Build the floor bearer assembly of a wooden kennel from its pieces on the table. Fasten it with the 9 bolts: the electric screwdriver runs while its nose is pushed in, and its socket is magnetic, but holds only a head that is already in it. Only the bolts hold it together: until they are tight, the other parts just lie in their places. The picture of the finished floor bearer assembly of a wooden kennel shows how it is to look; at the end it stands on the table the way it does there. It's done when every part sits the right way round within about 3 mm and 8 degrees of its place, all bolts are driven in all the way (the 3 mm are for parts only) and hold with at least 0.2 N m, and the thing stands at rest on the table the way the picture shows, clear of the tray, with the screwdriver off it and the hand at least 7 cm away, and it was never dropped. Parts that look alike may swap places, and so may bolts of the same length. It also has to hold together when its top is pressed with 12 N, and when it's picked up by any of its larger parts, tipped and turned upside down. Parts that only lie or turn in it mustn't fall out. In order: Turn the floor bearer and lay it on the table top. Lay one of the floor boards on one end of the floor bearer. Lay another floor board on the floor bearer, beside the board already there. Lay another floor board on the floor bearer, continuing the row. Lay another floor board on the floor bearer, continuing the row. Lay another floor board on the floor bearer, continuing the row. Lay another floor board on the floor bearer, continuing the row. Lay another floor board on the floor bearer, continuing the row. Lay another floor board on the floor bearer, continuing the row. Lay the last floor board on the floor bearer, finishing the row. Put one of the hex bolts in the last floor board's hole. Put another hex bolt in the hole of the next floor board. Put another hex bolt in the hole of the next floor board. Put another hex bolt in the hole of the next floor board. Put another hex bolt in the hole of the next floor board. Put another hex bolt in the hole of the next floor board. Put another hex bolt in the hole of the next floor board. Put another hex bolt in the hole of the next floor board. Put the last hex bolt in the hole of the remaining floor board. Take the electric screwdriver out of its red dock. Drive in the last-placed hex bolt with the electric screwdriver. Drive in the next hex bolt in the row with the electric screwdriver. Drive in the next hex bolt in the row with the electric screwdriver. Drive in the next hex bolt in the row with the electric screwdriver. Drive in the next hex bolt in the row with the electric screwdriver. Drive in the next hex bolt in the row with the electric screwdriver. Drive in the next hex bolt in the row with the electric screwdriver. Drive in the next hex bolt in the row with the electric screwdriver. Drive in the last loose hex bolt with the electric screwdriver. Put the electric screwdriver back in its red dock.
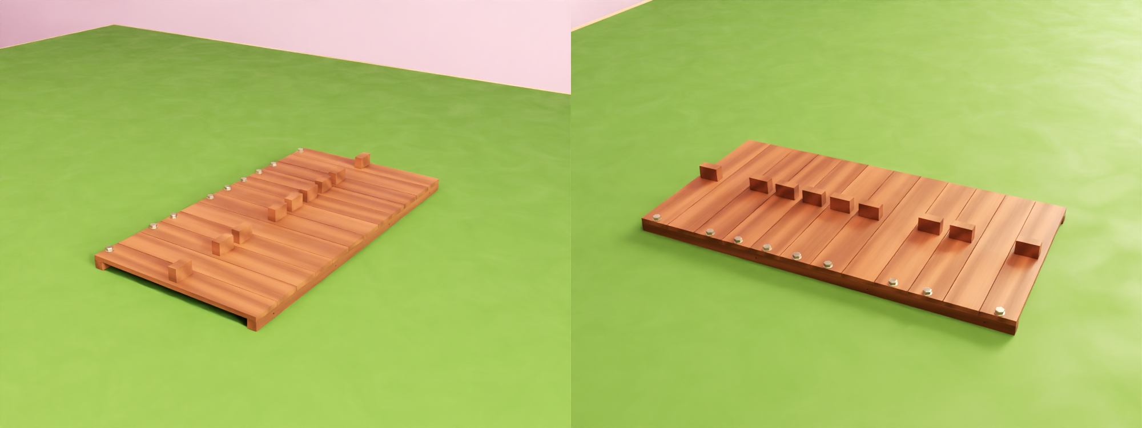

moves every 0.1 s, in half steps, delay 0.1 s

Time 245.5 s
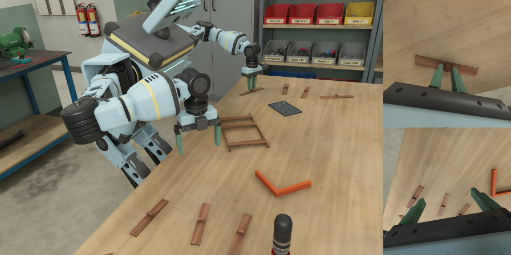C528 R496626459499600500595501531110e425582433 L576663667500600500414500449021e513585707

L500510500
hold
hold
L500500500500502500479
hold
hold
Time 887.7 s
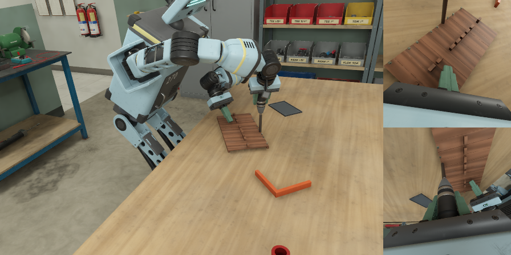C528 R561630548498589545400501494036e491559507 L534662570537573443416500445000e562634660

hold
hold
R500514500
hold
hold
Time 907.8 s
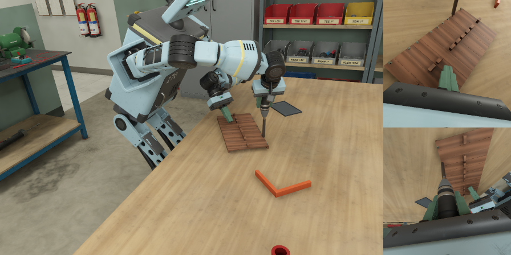C528 R562628535498589546400501494036e489561504 L534662570538573443416500445000e562633660

R502510499
R502514499
R502514499
R502514499
hold
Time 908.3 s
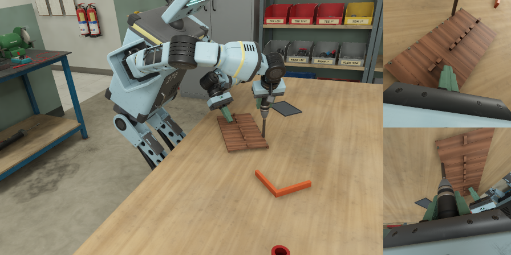C528 R562629535498589545400500494036e490562504 L534662570538573443416500445000e562633660

R500512500
R500512500
R502512499
hold
R502512499
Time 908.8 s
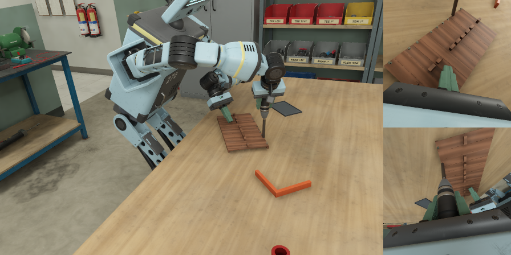C528 R562629535498589545400500494036e490562504 L534662570538573443416500445000e562633660

hold
hold
hold
hold
R500512500
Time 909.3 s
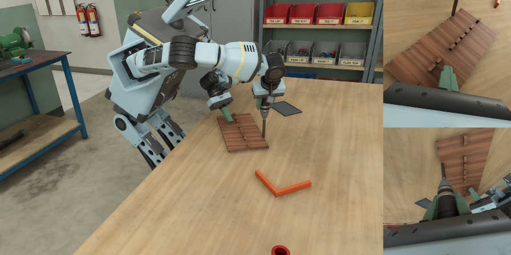C528 R562630535498589545400500494036e490562504 L534662570538573443416500445000e562633660

hold
hold
R502512499
hold
hold
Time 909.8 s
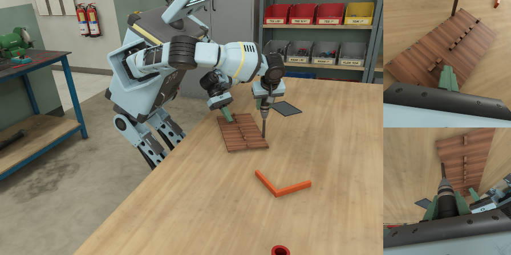C528 R562630535498589545400500494036e490562504 L534662570538573443416500445000e562633660

hold
hold
R502512499
hold
R500512500
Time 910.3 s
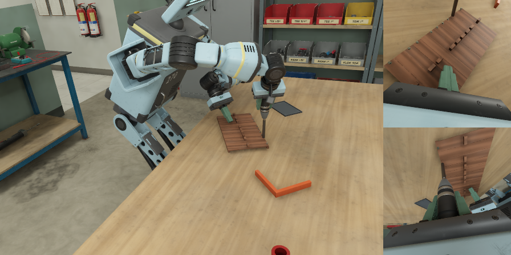C528 R562630535498589545400500494036e490562504 L534662570538573443416500445000e562633660

R500512500
hold
R501512497
hold
hold
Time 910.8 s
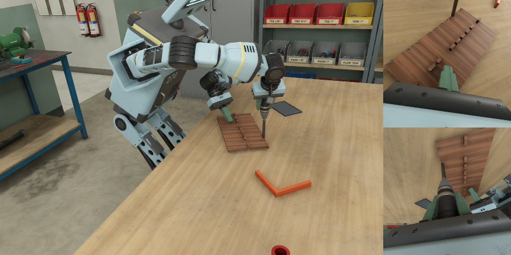C528 R562630535498589545400501494036e490562504 L534662570538573443416500445000e562633660

hold
R500512500
hold
hold
R501512497
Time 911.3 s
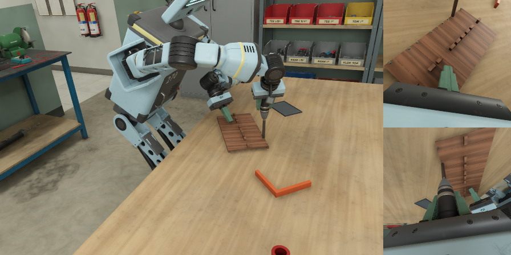C528 R562630535498589545400501494036e490562504 L534662570538573443416500445000e562633660

hold
hold
R502512499
hold
hold
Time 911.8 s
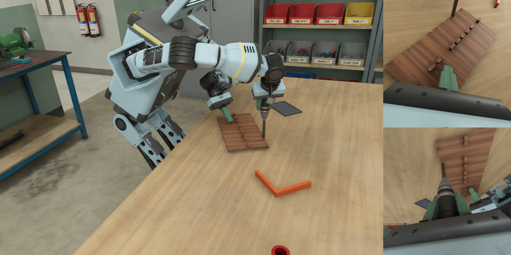C528 R562630535498589545400501494036e490562504 L534662570538573443416500445000e562633660

hold
hold
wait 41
R499510498
R500504500
R500496500
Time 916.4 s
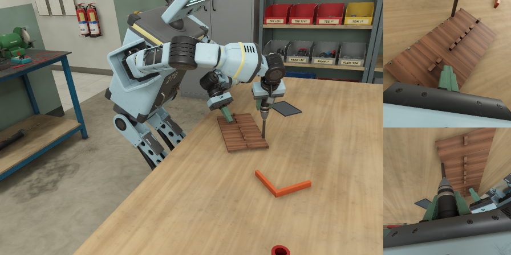C528 R562630535498589545400501494036e490562504 L534662570538573443416500445000e562633660

R502488499
R500482496
R501474488
R502480472
R503490453
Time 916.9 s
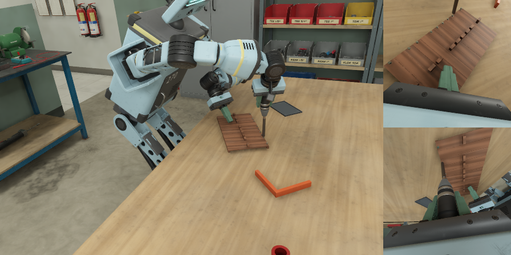C528 R562626534498589546400501494036e489561504 L534662570538573443416500445000e562633660

R505498444
R504502451
R503506467
R501512484
R501514493
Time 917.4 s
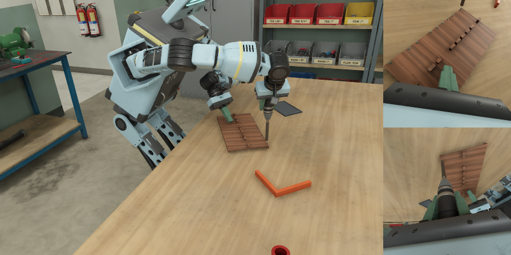C528 R563626523498589546400501494036e489564503 L534662570538573443416500445000e562633660

R501510497
R502506499
R502506499
R503506496
R501508497
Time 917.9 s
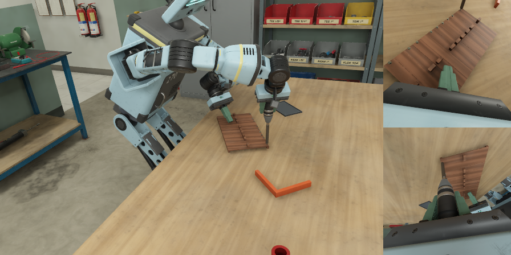C528 R563628522498589546400501494036e489565503 L534662570538573443416500445000e562633660

R502510499e500514496
R500514500
R501516497
R502514499
R502514499
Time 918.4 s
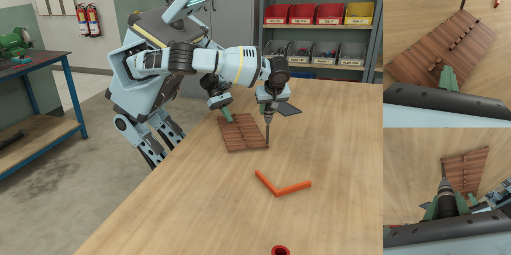C528 R563629522498589546400501494036e489567502 L534662570538573443416500445000e562634660

hold
hold
hold
R500514500
hold
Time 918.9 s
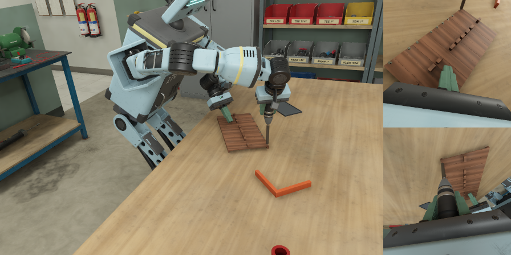C528 R563629522498589546400501494036e489567502 L534662570538573443416500445000e562634660

hold
hold
hold
hold
hold
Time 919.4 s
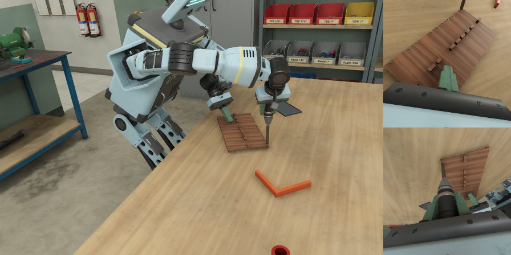C528 R563629522498589545400501494036e489567502 L534662570538573443416500445000e562634660

hold
hold
R500514500
hold
hold
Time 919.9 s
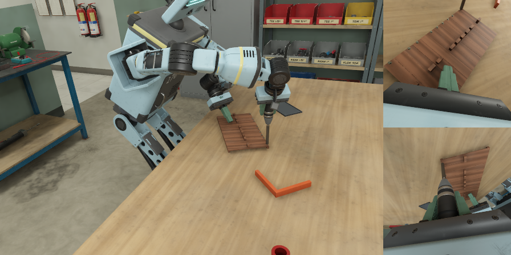C528 R563630522498589545400501494036e489567502 L534662570538573443416500445000e562634660

hold
hold
hold
hold
R501514497
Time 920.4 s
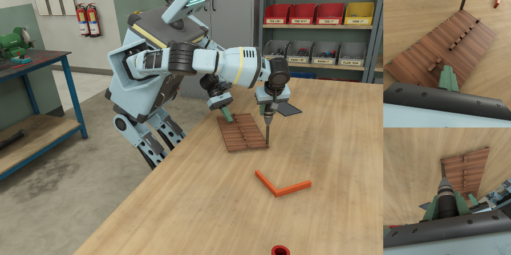C528 R563630522498589545400501494036e489567502 L534662570538573443416500445000e562634660

hold
hold
R500514500
hold
hold
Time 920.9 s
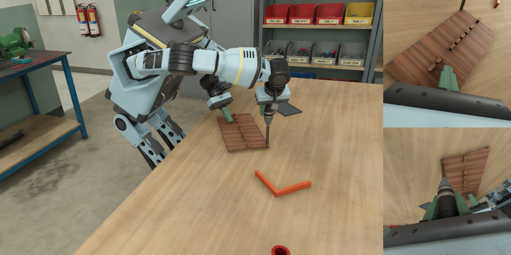C528 R563630522498589546400501494036e489567502 L534662570538573443416500445000e562634660

hold
hold
hold
hold
hold
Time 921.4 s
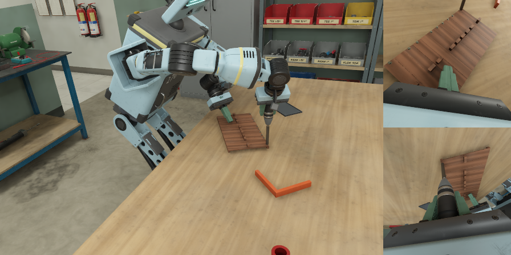C528 R563630522498589545400501494036e489567502 L534662570538573443416500445000e562634660

hold
hold
R502514499
hold
hold
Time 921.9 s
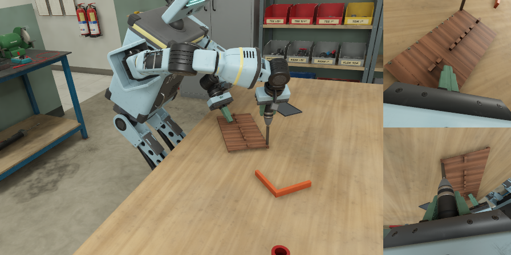C528 R563630522498589546400501494036e489567502 L534662570538573443416500445000e562634660

hold
hold
hold
hold
hold
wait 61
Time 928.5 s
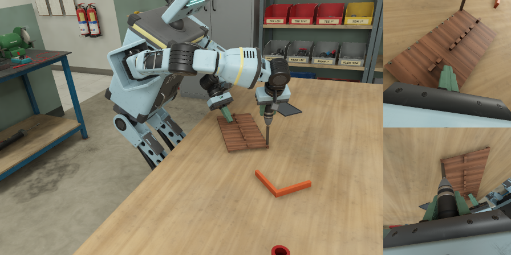C528 R563630522498589545400501494036e489567502 L534662570538573443416500445000e562634660

hold
hold
hold
hold
hold
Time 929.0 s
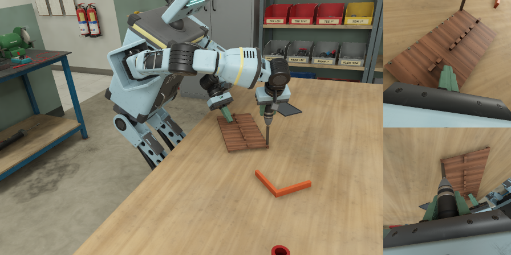C528 R563630522498589545400501494036e489567502 L534662570538573443416500445000e562634660

hold
hold
hold
hold
hold
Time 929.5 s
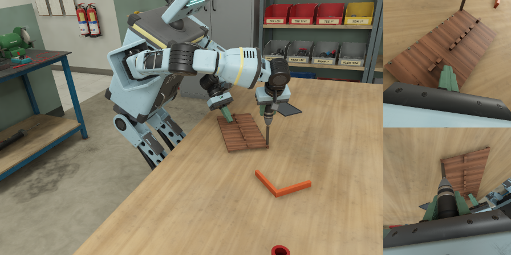C528 R563630522498589545400501494036e489567502 L534662570538573443416500445000e562634660

hold
hold
hold
hold
hold
